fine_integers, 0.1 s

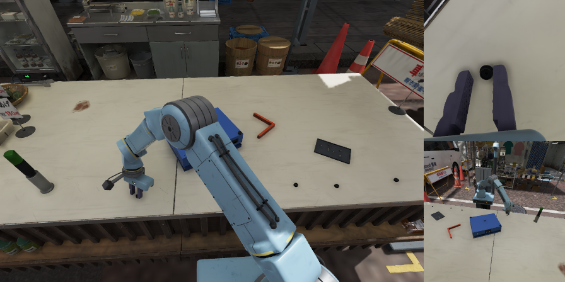R 427 449 27, -30 17 -94, 49 87 0, 24. Base. Camera 20 180 704, 69 -4 -72, -6 -100 0
42701,44938,2724,-7125,-27076,-1265,2417,0,0,0

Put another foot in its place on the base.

42574,44908,2185,-6929,-26335,-1518,2417,1,10,0
